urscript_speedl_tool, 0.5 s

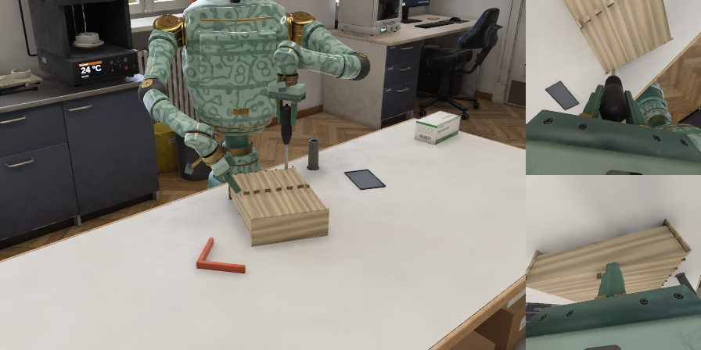R -84 734 1532, 49 86 13, -26 1 97, 0. L 75 573 1702, 0 100 0, -90 0 44, 35. Base. Camera 834, 0 41 91, 100 0 0

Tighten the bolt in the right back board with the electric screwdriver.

speedl(in_tool([0.000, 0.000, 0.000, 0.00, 0.00, 0.00]), a=5) # right
rq_move(254) # right
speedl(in_tool([0.000, 0.000, 0.000, 0.00, 0.00, 0.00]), a=5) # left
rq_move(254) # left
set_base([0.000, 0.000, 0.000])
